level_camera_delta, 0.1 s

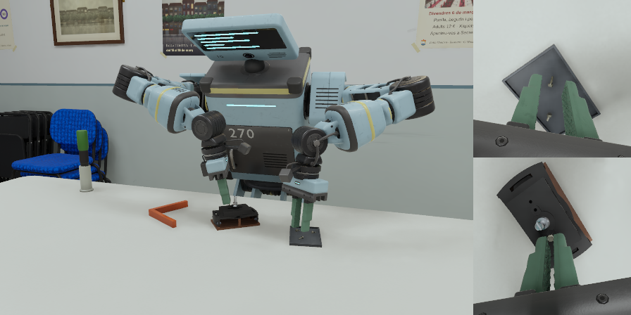R -29 324 1008, 21 98 1, -4 2 -100, 6. L 158 353 893, -8 100 -5, -56 0 83, 24. Base. Camera 397, 0 20 98, 100 0 0

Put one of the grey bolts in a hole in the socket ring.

R500502499499500500497 B500500500
